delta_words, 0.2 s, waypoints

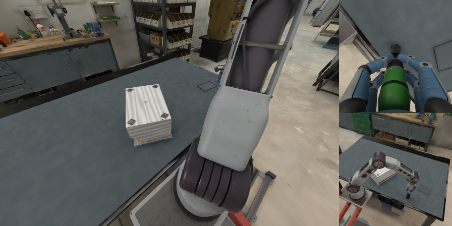R 332 414 626, -1 100 -1, -19 1 98, 7, tips 20 -11 145, 18 12 146, -18 8 145, -18 -9 145. Base. Camera 569, 0 72 70, 100 0 0

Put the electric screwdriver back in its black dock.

R down 4 ccw 1 close 7t497525485i502460471m502464473r502538472 B500500500
